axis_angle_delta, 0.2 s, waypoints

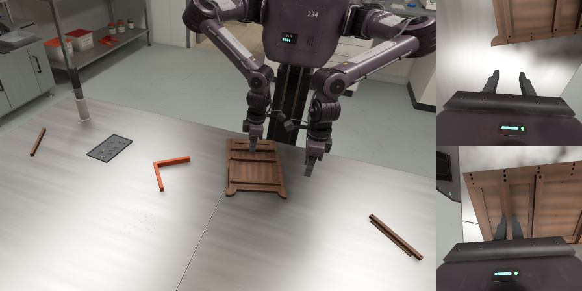R 411 -67 787, 1 1 -100, 95 31 1, 11. L 544 139 864, 0 0 -100, -100 -9 0, 44. Base. Camera 1338 92 1490, -76 -24 -60, -33 94 4

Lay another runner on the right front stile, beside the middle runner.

right position: -0.1 -0.3 -0.3; rotation: -0.99 0.01 0.12 0.3; gripper: 0.0
left position: 0.0 0.0 0.0
base: 0.0 0.0 0.0
